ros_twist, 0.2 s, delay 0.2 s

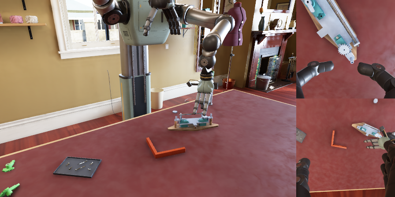R 453 -175 1240, 0 0 -100, 0 100 0, 126, tips 0 -75 145, 23 74 147, 0 74 147, -23 74 147. L 524 50 873, 2 6 -100, -43 90 5, 38, tips 0 28 129, 23 -100 131, 0 -27 130, -23 -102 129. Base. Camera 1123 -669 1256, -79 50 -35, 54 84 -2

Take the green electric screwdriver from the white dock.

right_twist: {linear: {x: -0.007, y: 0.004, z: 0.003}, angular: {x: 0.00, y: 0.00, z: 0.00}}
right_gripper: {position: 0.126}
right_thumb: {thumb_x: 0.000, thumb_y: 0.000, thumb_z: 0.000}
right_index: {index_x: 0.000, index_y: 0.000, index_z: 0.000}
right_middle: {middle_x: 0.000, middle_y: 0.000, middle_z: 0.000}
right_ring: {ring_x: 0.000, ring_y: 0.000, ring_z: 0.000}
left_twist: {linear: {x: -0.004, y: 0.003, z: 0.003}, angular: {x: 0.00, y: 0.00, z: 0.00}}
left_gripper: {position: 0.037}
left_thumb: {thumb_x: 0.000, thumb_y: 0.000, thumb_z: 0.000}
left_index: {index_x: 0.000, index_y: 0.000, index_z: 0.000}
left_middle: {middle_x: 0.000, middle_y: 0.000, middle_z: 0.000}
left_ring: {ring_x: 0.000, ring_y: 0.000, ring_z: 0.000}
cmd_vel: {linear: {x: -0.140, y: 0.113}, angular: {z: 0.00}}
